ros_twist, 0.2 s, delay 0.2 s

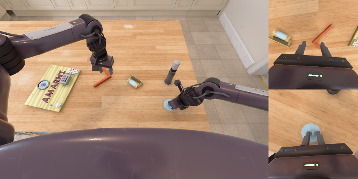R 380 -226 20, 23 13 -97, 45 -89 -1, 24. L 543 164 111, 0 0 -100, 21 98 0, 52. Base. Head 0 62. Camera 120 -1 690, 47 0 -88, 0 -100 0

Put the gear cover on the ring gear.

right_twist: {linear: {x: 0.001, y: -0.002, z: -0.005}, angular: {x: 0.00, y: 0.00, z: 0.00}}
right_gripper: {position: 0.024}
left_twist: {linear: {x: 0.000, y: 0.000, z: 0.000}, angular: {x: 0.00, y: 0.00, z: 0.00}}
left_gripper: {position: 0.052}
cmd_vel: {linear: {x: 0.000, y: 0.000}, angular: {z: 0.00}}
head: {pan: 0.00, tilt: 0.00}
